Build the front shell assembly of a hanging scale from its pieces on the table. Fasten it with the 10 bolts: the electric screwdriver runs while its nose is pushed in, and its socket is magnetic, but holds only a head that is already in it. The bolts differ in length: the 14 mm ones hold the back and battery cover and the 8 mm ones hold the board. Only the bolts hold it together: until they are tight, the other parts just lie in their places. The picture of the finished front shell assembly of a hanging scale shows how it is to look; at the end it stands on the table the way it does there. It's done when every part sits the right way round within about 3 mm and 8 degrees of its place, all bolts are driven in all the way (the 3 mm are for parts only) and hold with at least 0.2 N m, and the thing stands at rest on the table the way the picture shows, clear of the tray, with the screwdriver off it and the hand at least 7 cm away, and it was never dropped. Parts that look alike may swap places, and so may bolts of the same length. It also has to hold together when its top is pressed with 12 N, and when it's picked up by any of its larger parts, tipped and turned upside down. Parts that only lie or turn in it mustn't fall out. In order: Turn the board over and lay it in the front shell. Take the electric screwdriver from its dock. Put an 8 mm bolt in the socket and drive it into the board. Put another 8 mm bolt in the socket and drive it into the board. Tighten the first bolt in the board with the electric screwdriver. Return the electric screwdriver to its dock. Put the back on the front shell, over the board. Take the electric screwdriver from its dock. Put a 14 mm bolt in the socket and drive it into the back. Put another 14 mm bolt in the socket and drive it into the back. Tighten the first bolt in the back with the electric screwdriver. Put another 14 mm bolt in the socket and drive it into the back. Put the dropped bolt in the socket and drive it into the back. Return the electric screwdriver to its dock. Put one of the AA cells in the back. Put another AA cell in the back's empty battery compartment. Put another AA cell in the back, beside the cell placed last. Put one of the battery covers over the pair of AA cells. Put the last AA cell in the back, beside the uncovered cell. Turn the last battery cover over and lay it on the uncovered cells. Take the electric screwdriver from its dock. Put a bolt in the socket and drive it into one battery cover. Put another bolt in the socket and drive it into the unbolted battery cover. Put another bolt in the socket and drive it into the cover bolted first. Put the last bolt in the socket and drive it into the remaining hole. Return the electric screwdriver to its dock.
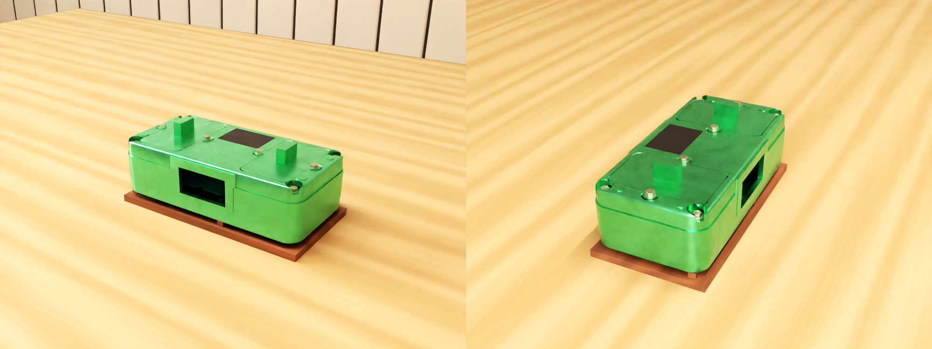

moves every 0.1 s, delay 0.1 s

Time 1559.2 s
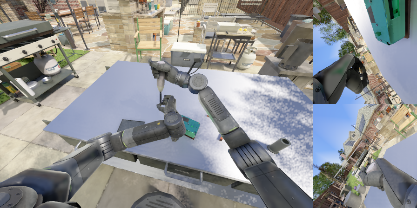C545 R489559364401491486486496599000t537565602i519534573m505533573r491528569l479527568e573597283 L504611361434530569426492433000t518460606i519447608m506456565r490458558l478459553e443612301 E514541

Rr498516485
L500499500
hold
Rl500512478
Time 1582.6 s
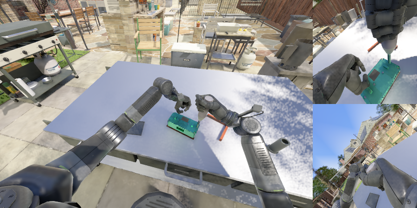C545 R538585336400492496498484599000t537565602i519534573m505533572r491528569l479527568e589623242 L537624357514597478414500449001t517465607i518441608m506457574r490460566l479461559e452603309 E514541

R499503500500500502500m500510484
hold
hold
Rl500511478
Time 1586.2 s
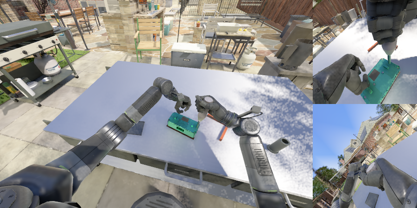C545 R538587336400492497498483599000t537565602i519534573m506533573r492528569l479527568e585625242 L537624357514597478414500449001t517465607i518441608m506457574r490460566l479461559e453603309 E514541

hold
hold
hold
hold
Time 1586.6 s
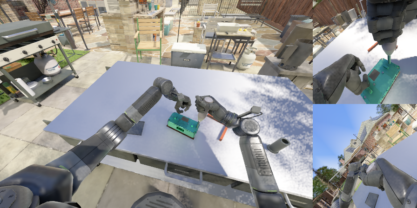C545 R538587336400492497498483599000t537565602i520534573m506533573r492528569l479527568e585625242 L537624357514597478414500449001t517465607i518441608m506457574r490460566l479461559e453603309 E514541

R499503500m499510483
hold
hold
Rr497515485
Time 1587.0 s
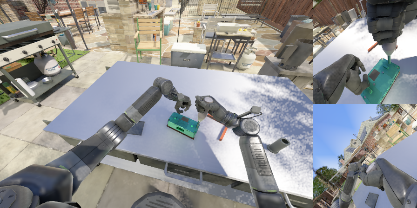C545 R538587337400492497498484599000t537565602i519534573m505533572r492528569l479527568e585625242 L537624357514597478414500449001t517465607i518441608m506457574r490460566l479461559e453603309 E514541

R499503499
hold
R499503500500500502500
Rt497508496
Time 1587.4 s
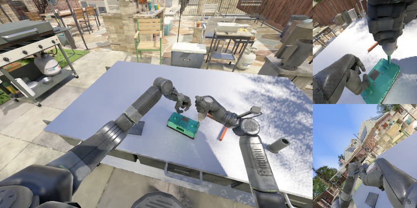C545 R538587336400492496497483599000t537565602i519534573m505533572r491528569l479527568e585625242 L537624357514597478414500449001t517465607i518441608m506457574r490460566l479461559e453603309 E514541

Ri502510479
hold
Rm500510484r498516486
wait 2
Re481507501
Rt497508494
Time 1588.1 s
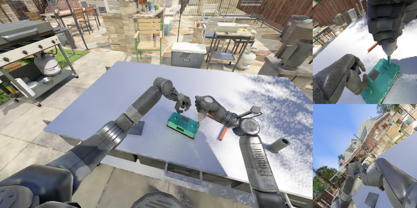C545 R538587336400492496498483599000t537565603i519534573m505533572r491528569l479527568e585625242 L537624357514597478414500449001t517465607i518441608m506457574r490460566l479461559e453603309 E514541

R499501500
R499499500500500501500
R500498501
R502497503498500502500
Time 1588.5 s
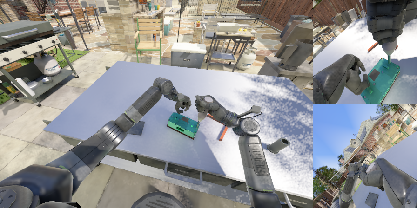C545 R538587337400493496498484599000t537566601i519534573m505533572r491528569l479527568e582626243 L537624357514597478414500449001t517465607i518441608m506457574r490460566l479461559e453603309 E514541

R505497507495500503500
R508498513492499505500
R511498518490500507500t497507496
R511498520488500508500
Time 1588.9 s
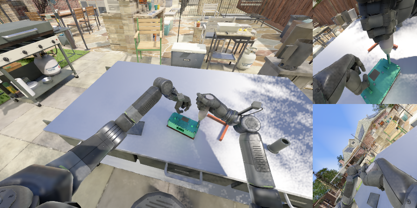C545 R540586340401487497498492600000t537566601i519534573m505533572r491528569l479527568e583625245 L537624357514597478414501449001t517465607i518441608m506457574r490460566l479461559e453603309 E514541

R511499520488500508500i502510480r498516485
R511500520488500508500
R509501516490500507500
R507501511493500505500
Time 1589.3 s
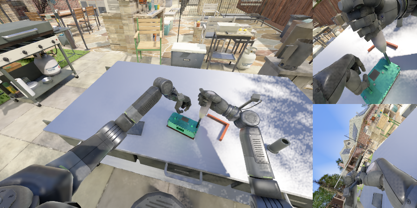C545 R545585348403477500498507600000t537565601i519534573m505533572r491528569l479527568e584622250 L537624357514597478414500449001t517465607i518441608m506457574r490460566l479461559e452603309 E514541

R503500505497500503500
hold
hold
hold
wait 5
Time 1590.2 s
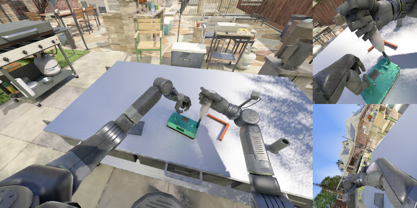C545 R547586351404473501497514599000t537566601i519534573m505533572r491528569l479527568e584621252 L537624357514597478414500449001t517465607i518441608m506457574r490460566l479461559e452603309 E514541

R499498500
hold
R499497500
hold
R499496499
R499496499m500510484
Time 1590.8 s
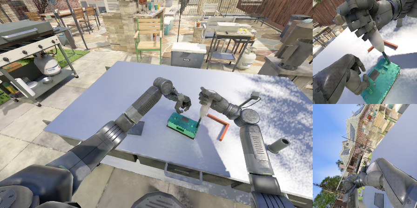C545 R547586351404473501497514599000t537566601i519534573m505533572r491528569l479527568e584621252 L537624357514597478414500449001t517465607i518441608m506457574r490460566l479461559e452603309 E514541

R499496499
hold
R500497499
R500497499r499516486
R500496500
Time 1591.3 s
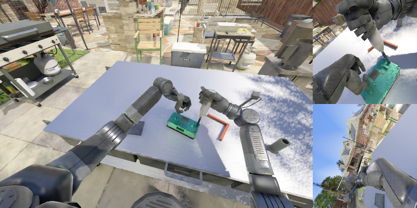C545 R547585351404472501497513599000t537565601i519534573m505533572r491528569l479527568e584621252 L537624357514597478414500449001t517465607i518441608m506457574r490460566l479461559e452603309 E514541

R499496500
R499497500499500499500
R499497499i503510480
Rr498515485
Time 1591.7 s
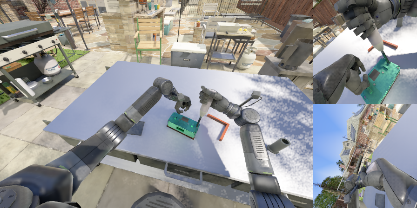C545 R547584352404472501497513599000t537566601i519534573m506533572r492528569l479527568e584620253 L537624357514597478414500449001t517465607i518441608m506457574r490460566l479461559e452603309 E514541

hold
hold
hold
hold
Rr497516486
hold
Ri502510480
hold
hold
hold
hold
hold
hold
hold
Rr498515485
hold
hold
hold
hold
hold
Rl500511477
Rr499516486
hold
hold
hold
hold
hold
hold
Rr498515485
Rl499511478
hold
Rr497516486
hold
hold
hold
hold
hold
hold
hold
hold
Rr498516485
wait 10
Rr499516486
hold
hold
Rt496508496
hold
hold
Rr498515485
hold
Rt497508495
Rl500511478
Rr497516486
hold
hold
hold
hold
hold
hold
hold
hold
hold
Rr498516485
hold
hold
Rl499511478
hold
hold
hold
Rt497508494
hold
hold
hold
hold
Rt498507496r499516486
hold
R500497500 L495497499501499500500
R500494500 L489496499502498500500
R501489501 L478492500505495499500e476504498
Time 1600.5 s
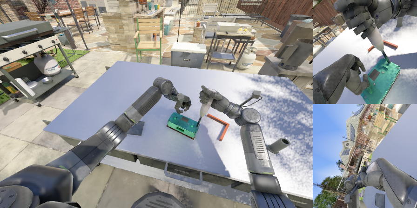C545 R548584352404472501497514599000t537566601i520534573m506533572r492528569l479527568e584620253 L537624357514597478414501448001t517465607i518441608m506457574r490460566l479461559e452603308 E514541

R502485502500501499500r498516486 L468489501507492499500
R505485496502502497500 L457487501510490499500
R509487486504504496500t497507496 L451485501511489499500
R514490475506506494500 L448484501512488499500
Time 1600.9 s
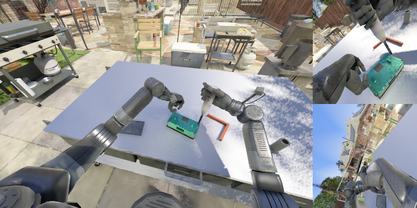C545 R549580352404473502498513599000t537566601i520534573m506533572r492528569l479527568e586619253 L525620358517598489420507440001t517465607i518441608m506457574r490460566l479461559e440606306 E514541

R515491469507507493500r497515485 L449482501512487499500
R516492466507507493500m499510484 L449483501512487499500
R517492466508508493500 L448483502512487499500
R518492467508508493500 L448484502512488499500
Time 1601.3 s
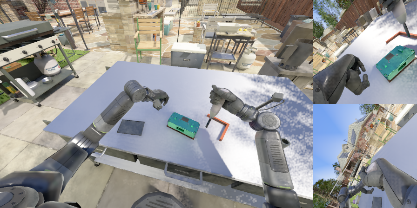C545 R555577341402480509508504600000t537565601i520534573m505533572r491528569l479527568e591622243 L505614360519598509432520430001t517465607i518441608m506457574r490460566l479461559e422609300 E514541

R518493468508507493500 L450485501512488499500
R516494469507506493500m500510484 L450486501512488499500
R515494471507506494500r498516486 L450487502512487499500
R513494476506505495500 L454487501512488499500
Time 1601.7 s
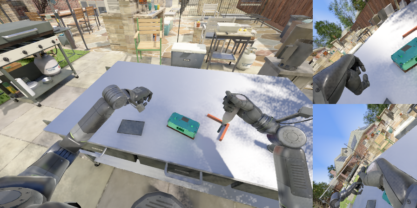C545 R562575329402488518519492598000t537565601i520534573m505533572r491528569l479527568e594624229 L484608362517594529445533423001t517465607i518441608m506457574r490460566l479461559e406609290 E514541

R510495481505504496500t496508496 L461487499510490500500
R506496487503503496500 L471490499507493500500
R504498492 L481494501505495500500
R503499496501500499500i502510480 L490497501
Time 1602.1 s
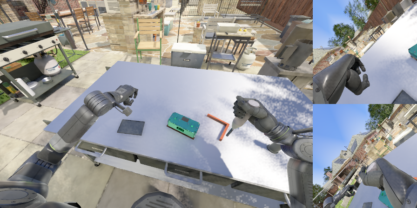C545 R566574321403492524525485596000t537565602i519534573m505533572r491528569l479527568e595624221 L468603363513589544456545422001t517465607i518441608m506457574r490460566l479461559e396608280 E514541

hold
R500499500
R499498500500500499500t497508495 L500500500
Rl500511478
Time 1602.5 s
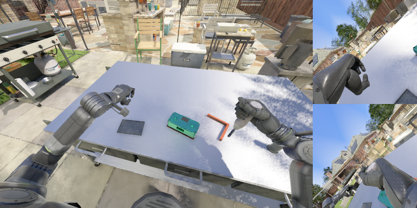C545 R567574320403492524525484595000t536565602i519534573m505533572r491528569l479527568e594625221 L465602363512588546458547422001t517465607i518441608m506457574r490460566l479461559e394608279 E514541

hold
hold
Rm500510484
B501493500
B503482500
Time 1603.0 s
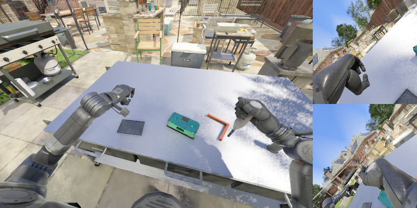C545 R567574320403492524525483595000t537565602i519534573m505533572r491528569l479528568e595625221 L465602363512588546458547422001t517465607i518441608m506457574r490460566l479461559e394608279 E514541

R503500499500500499500 B505469500
Rr499516486 B507458499
B509448499
B510441499
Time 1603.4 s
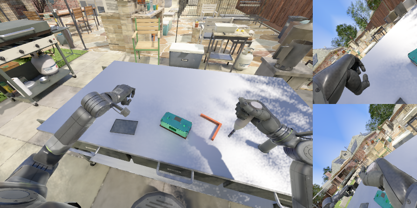C545 R568574320403493524525483595000t537565602i519534573m505533572r492528569l479528568e593625221 L467602363513588546458547422001t517465607i518441608m506457574r490460566l479461559e393608279 E514541

B511437500
B511435500
Rr498515485 B510438500
B509442499
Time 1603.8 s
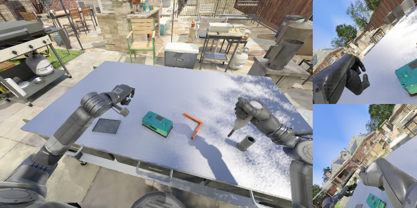C545 R567574320403493524525483595000t537565602i519534573m505533572r492528569l479528568e591625221 L465602363512588546458547422001t517465607i518441608m506457574r490460566l479461559e391608279 E514541

R499498499 B509450499
B507459500
Rt497508494 B505471500
Rr497516486l499511478 B503483500
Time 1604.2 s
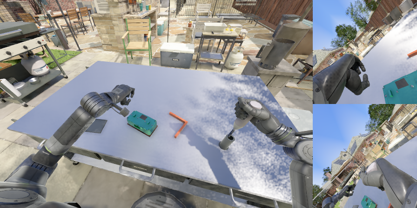C545 R566574320403492524525483595000t537565602i519534573m505533572r492528568l479527568e591625221 L465602363512588546458546422001t517465607i518441608m506457574r490460566l479461559e391608279 E514541

hold
hold
hold
Rt498507496
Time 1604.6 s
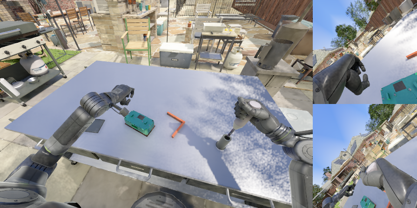C545 R566574320403493524525483595000t536566601i519534573m505533572r491528569l479527568e595625221 L465602363512588546458547422001t517465607i518441608m506457574r490460566l479461559e394608278 E514541

hold
hold
hold
Rt497507496r498516486
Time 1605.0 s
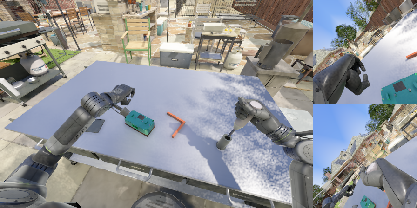C545 R567574320403493524525483595000t537566601i519534573m505533572r491528569l479527568e594625221 L465602363512588546458547422001t517465607i518441608m506457574r490460566l479461559e394608279 E514541

hold
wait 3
E496500
E477502
E445504
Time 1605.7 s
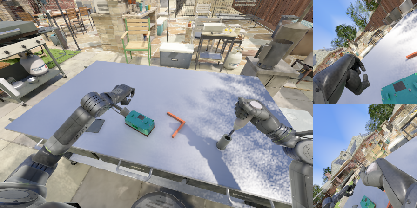C545 R567574320403493524525483595000t537565601i519534573m505533572r491528569l479527568e595625221 L465602363512588546458547422001t517465607i518441608m506457574r490460566l479461559e394608278 E514541

E410507
E384509
E372511
E378510
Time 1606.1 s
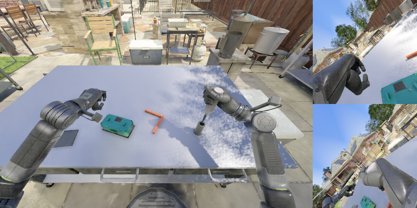C546 R536574337400493494495483598000t537565601i519534573m505533572r491528569l479527568e593624250 L427602347498588548484547413001t517465607i518441608m506457574r490460566l479461559e384608245 E496543

Rr499515485 E401508
E436505
hold
hold
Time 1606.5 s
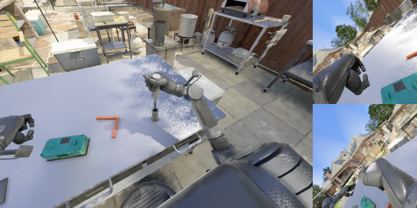C548 R486573343413493451453483587000t537565601i519534573m505533572r492528568l479527568e574624289 L382601304477588542523547415001t517465607i518441608m506457574r490460566l479461559e389607194 E470545

hold
hold
Rr498516486
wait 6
Rr497515486
hold
Rt496507496
Rm501510485
R500499500
R500501501l500511477
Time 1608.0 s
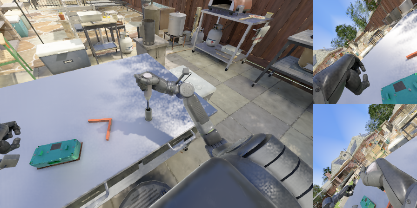C548 R481573342415493447449483584000t536565602i519534573m506533573r491528569l479527568e571624293 L379601299475588541527547416001t517465607i518441608m506457574r490460566l479461559e391607189 E468545

R501503502
R501504502m500510484
R501505502
R500505502500500499500r498516486
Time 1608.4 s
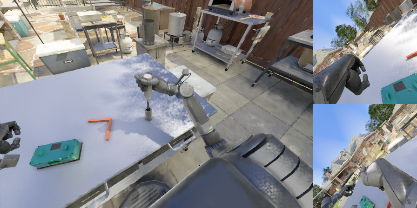C548 R481575343415493447449483584000t536565602i519534573m506533573r491528569l479527568e571624292 L379601299475588541527547416001t517465607i518441608m506457574r490460566l479461559e391607189 E468545

R500504502t497507496
R500504501
R500504500i503510480
R500504500
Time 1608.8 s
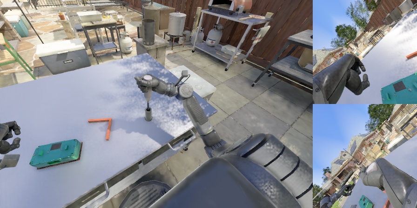C548 R481577344415493447449484584000t536565602i519534573m506533573r491528569l479527568e571624292 L379601299475588541527547416001t517465607i518441608m506457574r490460566l479461559e391607189 E468545

R500503500
R501503499m499510484
R501502499
Rl499511478
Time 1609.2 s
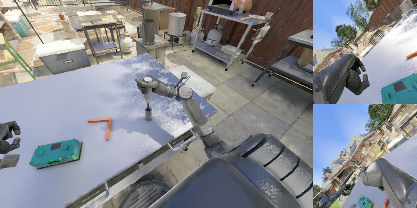C548 R481579344415493447449484584000t536565602i520534573m505533573r491528569l479527568e570625290 L379601299475588541527547416001t517465607i518441608m506457574r490460566l479461559e391607189 E468545

Rt498507496
Rr499515485
hold
Rm500510484
hold
R500501500
R499506500r498516486
R499513499
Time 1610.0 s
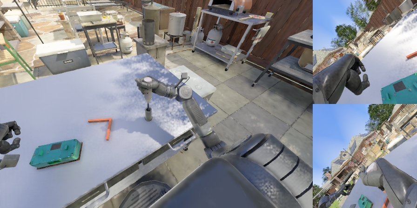C548 R481580344415493447449484584000t537565602i520534573m505533573r492528568l479527568e570625290 L379601299475588541527547416001t517465607i518441608m506457574r490460566l479461559e391607189 E468545

R500520499i502510480
R501524499
R501525500l500511478
R500522500
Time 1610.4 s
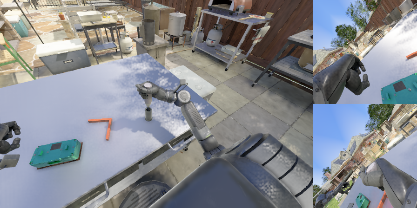C548 R481588344415493447449484584000t537565602i520534573m505533573r492528569l479527568e569627286 L379601299475588541527547416001t517465607i518441608m506457574r490460566l479461559e391607189 E468545

R500516500r497515486
R500508499
R501503499
hold
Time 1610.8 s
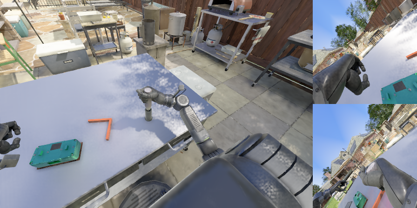C548 R481595343415492447449484584000t537565602i520534573m505533573r491528569l479528568e567628283 L379601299475588541527547416001t517465607i518441608m506457574r490460566l479461559e391607189 E468545

Rt496508496
hold
Rl499511478
hold
R500500500
R500502500
R500503500t497508494
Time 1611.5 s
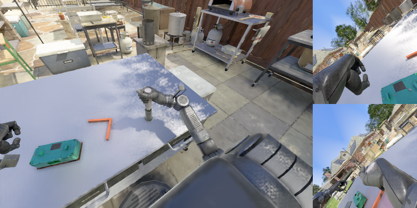C548 R481595344415493447449484584000t537565603i520534573m505533573r491528569l479527568e567628283 L379601299475588541527547416001t517465607i518441608m506457574r490460566l479461559e391607189 E468545

R500503499r498516486
R500503499m500509483
R500503499
R500503500
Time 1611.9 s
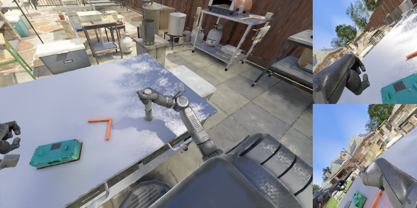C548 R481596343415493447449484584000t537565601i520534573m505533573r491528569l479527568e567629282 L379601299475588541527547416001t517465607i518441608m506457574r490460566l479461559e391607189 E468545

R499504500
hold
hold
Rt497507496
